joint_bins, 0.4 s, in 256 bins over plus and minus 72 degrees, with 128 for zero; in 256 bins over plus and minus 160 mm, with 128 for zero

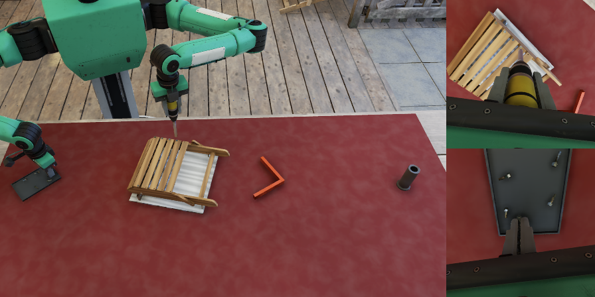R joints 100 70 -123 129 -103 69 123, 411 -333 19, -1 0 -100, -89 -45 1, 2. L joints 93 37 -78 112 -82 102 -105, 508 130 243, 0 0 -100, 2 100 0, 34. Torso joints 548. Base. Camera 1401 -94 1136, -58 27 -77, 41 91 1

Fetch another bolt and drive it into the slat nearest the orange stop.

131 131 133 129 138 125 104 0 128 128 128 128 128 128 128 1 128 128 128 128
